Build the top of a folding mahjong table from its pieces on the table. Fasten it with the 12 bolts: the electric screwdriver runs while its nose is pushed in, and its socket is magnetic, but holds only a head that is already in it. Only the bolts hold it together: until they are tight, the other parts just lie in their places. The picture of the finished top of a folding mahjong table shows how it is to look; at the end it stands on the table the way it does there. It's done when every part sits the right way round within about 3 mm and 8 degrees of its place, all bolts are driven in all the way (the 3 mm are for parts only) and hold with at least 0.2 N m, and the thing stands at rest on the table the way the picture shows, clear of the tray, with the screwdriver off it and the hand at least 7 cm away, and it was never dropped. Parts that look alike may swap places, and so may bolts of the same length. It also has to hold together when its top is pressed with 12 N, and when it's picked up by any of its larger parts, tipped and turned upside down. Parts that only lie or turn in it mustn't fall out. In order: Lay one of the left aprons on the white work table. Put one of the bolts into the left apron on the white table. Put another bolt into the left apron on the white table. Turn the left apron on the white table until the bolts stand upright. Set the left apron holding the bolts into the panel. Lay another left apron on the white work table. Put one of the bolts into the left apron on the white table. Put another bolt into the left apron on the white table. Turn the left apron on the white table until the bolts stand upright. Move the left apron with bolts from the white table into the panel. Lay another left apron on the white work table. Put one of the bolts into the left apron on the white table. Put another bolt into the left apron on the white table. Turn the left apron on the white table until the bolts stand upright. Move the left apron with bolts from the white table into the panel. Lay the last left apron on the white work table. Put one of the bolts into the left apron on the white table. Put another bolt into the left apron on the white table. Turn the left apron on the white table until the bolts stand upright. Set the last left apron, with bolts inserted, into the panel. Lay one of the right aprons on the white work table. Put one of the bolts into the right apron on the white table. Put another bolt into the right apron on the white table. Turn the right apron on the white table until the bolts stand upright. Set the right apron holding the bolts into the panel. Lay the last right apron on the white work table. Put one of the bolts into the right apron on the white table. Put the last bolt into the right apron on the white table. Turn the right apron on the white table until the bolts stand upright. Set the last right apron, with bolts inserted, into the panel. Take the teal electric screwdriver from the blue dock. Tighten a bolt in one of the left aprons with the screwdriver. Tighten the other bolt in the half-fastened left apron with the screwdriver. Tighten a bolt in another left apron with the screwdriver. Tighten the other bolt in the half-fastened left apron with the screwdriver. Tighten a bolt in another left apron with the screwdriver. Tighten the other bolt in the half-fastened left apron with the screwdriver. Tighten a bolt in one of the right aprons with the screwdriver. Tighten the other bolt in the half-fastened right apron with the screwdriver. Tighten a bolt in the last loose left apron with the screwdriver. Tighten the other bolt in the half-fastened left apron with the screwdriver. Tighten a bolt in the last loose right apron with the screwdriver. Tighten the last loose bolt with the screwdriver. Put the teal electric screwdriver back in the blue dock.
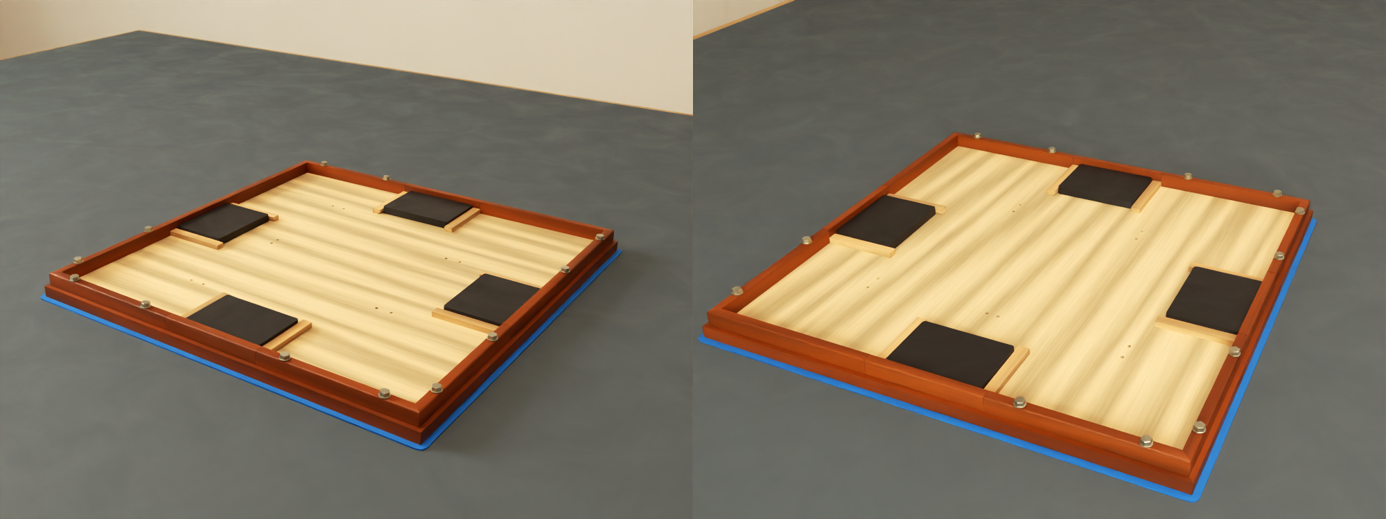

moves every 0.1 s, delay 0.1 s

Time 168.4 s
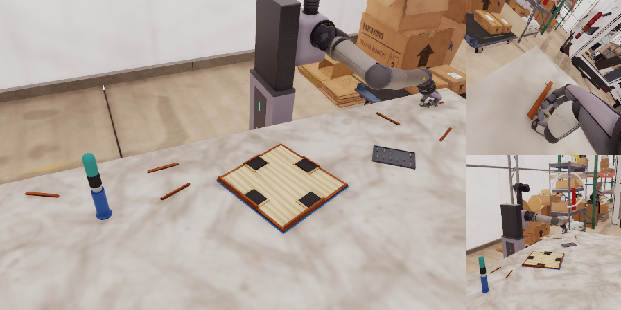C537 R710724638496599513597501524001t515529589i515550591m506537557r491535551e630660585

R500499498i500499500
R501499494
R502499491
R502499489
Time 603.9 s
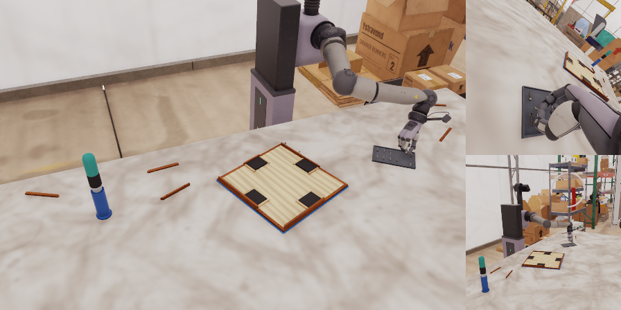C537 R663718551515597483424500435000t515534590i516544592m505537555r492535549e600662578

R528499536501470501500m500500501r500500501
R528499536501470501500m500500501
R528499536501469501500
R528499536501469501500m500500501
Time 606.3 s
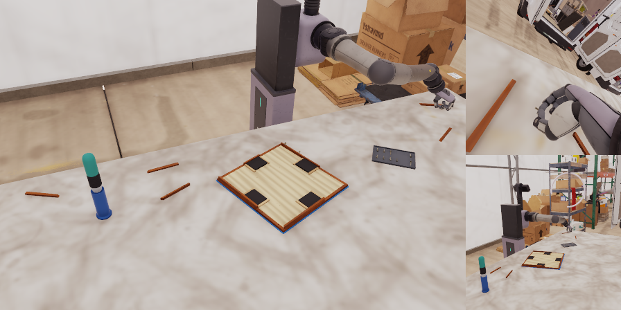C537 R720718625503599514596501472000t515534590i516544592m505537557r492535551e633656586

R515508522499484500500
R507510514
R502509507
R500506503
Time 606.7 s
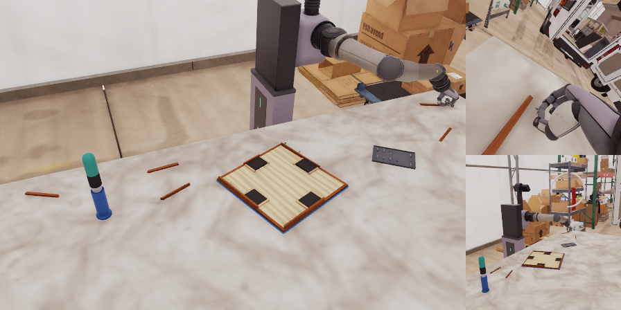C537 R726720634500599513600501494000t515534590i516544592m505537557r492535551e641655591

hold
hold
hold
hold
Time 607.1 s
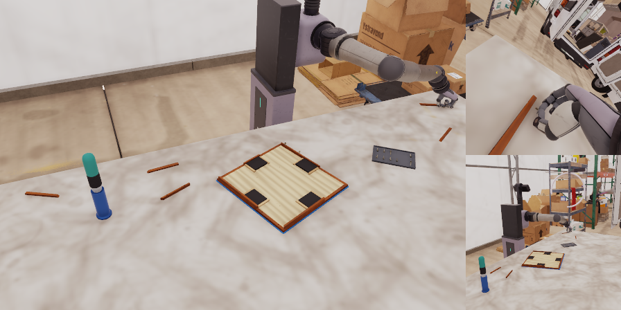C537 R726722634500599513600501494000t515534590i516544592m505537557r492535551e642655591

hold
R499499500
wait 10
R500500502
R500501503500499500500
R500503503
R501503503
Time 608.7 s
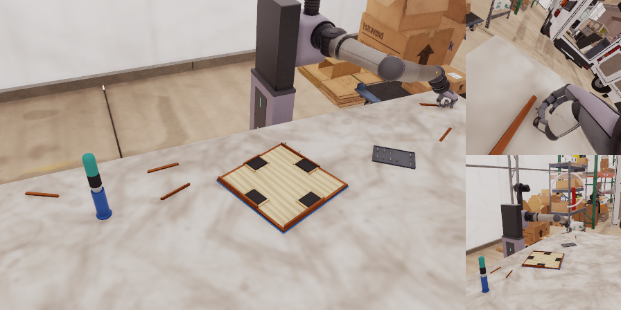C537 R726722634500599514600501494000t515534590i516544592m505537557r492535551e642655591

R501502504
R500501504
R499500504
R499499503
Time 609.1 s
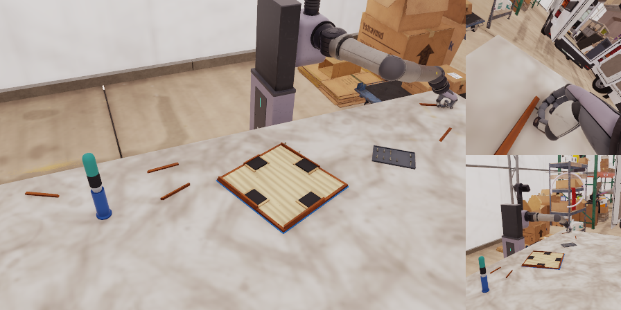C537 R727723635500599514600501495000t515534590i516544592m505537557r492535551e643655592

R499498503
hold
R499498502
R499498502i500498498
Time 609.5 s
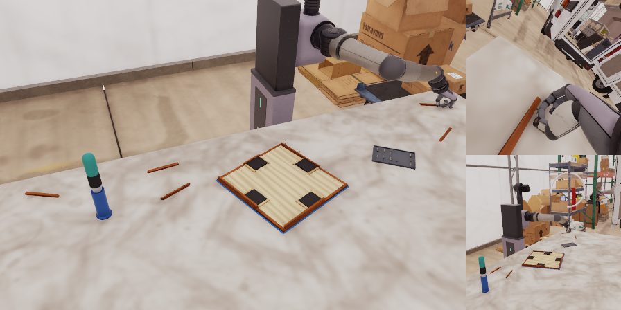C537 R726723636500599514600501495000t515534590i516544592m505537557r492535551e643655592

R500499502
R500500502t501501500
R501501503
hold
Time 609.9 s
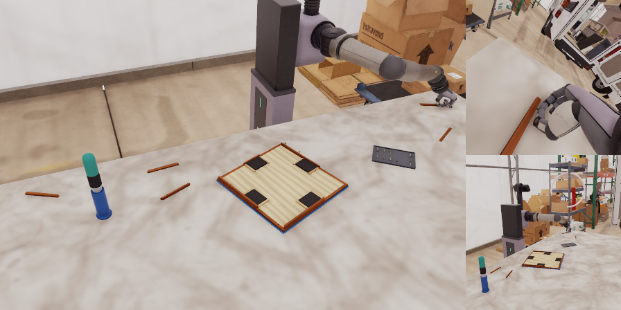C537 R726723636500599514600501495000t515534590i516545591m505537557r492535551e643655592

R500500503
R500499503
hold
R499499502
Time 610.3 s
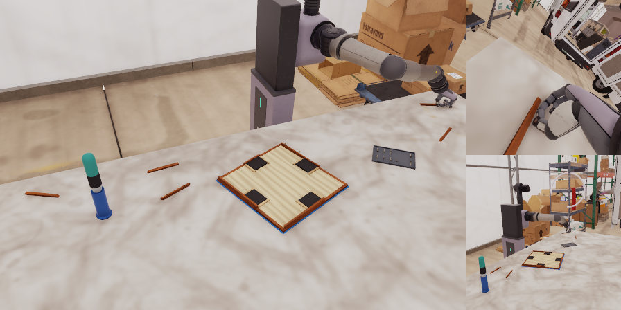C537 R727723637500599514600501495000t516534590i516545591m505537557r492535551e644655592

Rt500501500
hold
hold
hold
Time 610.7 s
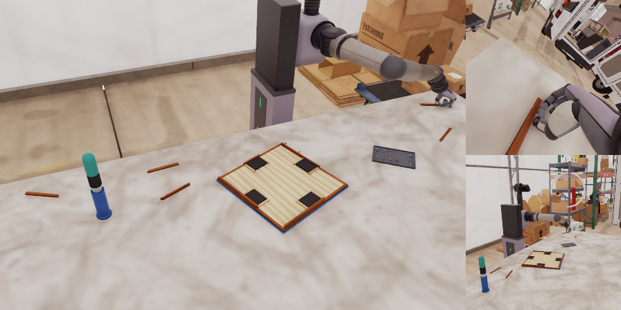C537 R727723637500599514600501495000t516534590i516545591m505537557r492535551e644655592

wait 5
Ri500498499
Ri500499500
Rt500499500i500501500
Rt500498500i500502500
Rt500496500i500504500
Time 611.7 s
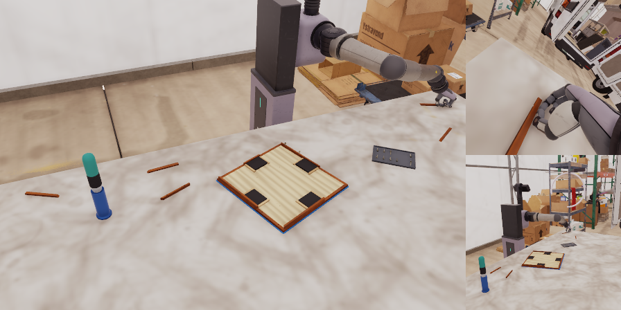C537 R727723637500599514600501495000t516534590i516545592m505537557r492535551e644655592

Rt500495500i499506500m500500502r500499501
Rt499495500r500499503
Rr500499504
Rm500500502
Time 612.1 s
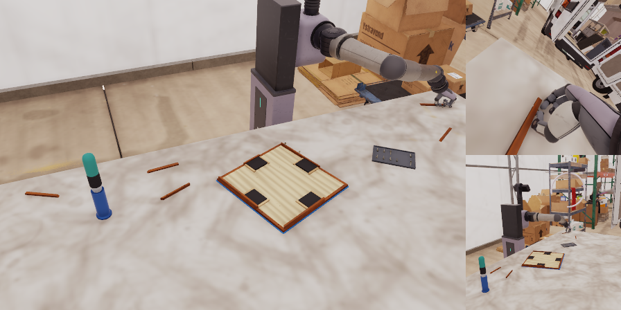C537 R727723637500599514600501495003t515529590i515551592m505537558r492534553e644655592

R500499499
R500499497m500500502r500500501
R500499494m500500502
R500499491
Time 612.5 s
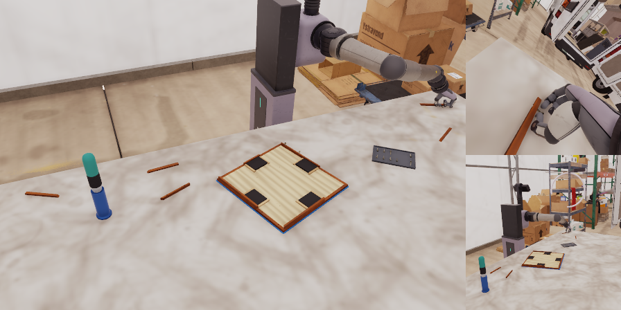C537 R727723637500599514600501495004t515527590i515552592m505537560r492534555e644655592

R499499490
R499500491m500500501
R499500493
hold
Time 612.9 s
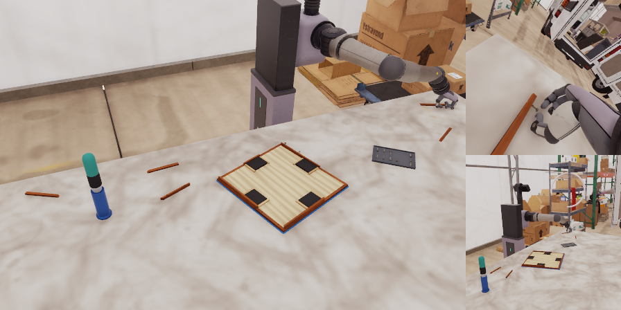C537 R727723633500599514600501495004t515527590i515552592m505537562r492534555e642655591

R500499498
hold
hold
Rt500502500i500498500
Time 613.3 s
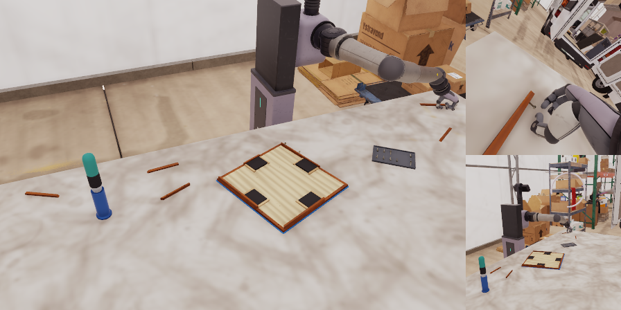C537 R727723632500599514600501495004t515527590i515552592m505537562r492534555e642655591

Rt500505500i501495500
hold
Ri501495500
Rt500503500i500495500
Rt500503500i500495500
